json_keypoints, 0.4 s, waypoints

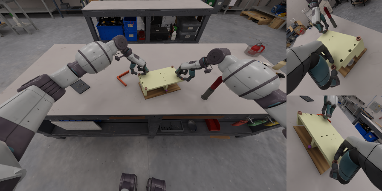R 772 -205 94, 0 1 -100, 54 84 1, 4, tips 24 41 133, 27 75 135, 9 56 79. L 772 118 96, 0 -1 -100, -8 100 -1, 14, tips 24 -34 133, 26 -83 135, 9 -54 88. Base. Head 8 54. Camera 215 10 599, 58 8 -81, 14 -99 0
{"right": {"points": [772.3, -205.9, 213.8, 766.0, -214.7, 93.7, 778.7, -194.8, 93.9], "thumb": [24.4, 41.2, 132.9], "index": [26.9, 74.6, 134.9], "middle": [8.6, 55.8, 78.6]}, "left": {"points": [771.8, 119.5, 215.8, 770.2, 135.6, 95.7, 773.1, 101.3, 95.9], "thumb": [23.9, -33.6, 132.9], "index": [25.6, -82.9, 135.4], "middle": [8.7, -54.0, 87.7]}, "base": [0.0, 0.0, 0.000], "head": [0.140, 0.942]}

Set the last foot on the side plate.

{"right": {"points": [772.3, -205.9, 213.2, 765.6, -215.5, 93.1, 779.2, -194.1, 93.3], "thumb": [24.3, 39.8, 133.0], "index": [26.7, 76.0, 135.1]}, "left": {"points": [771.9, 119.4, 215.8, 770.2, 135.8, 95.7, 773.2, 101.0, 96.0], "thumb": [24.0, -33.5, 133.7], "index": [25.6, -83.1, 135.4], "middle": [8.7, -54.1, 92.7]}, "base": [0.1, 0.0, 0.000], "head": [0.138, 0.942]}
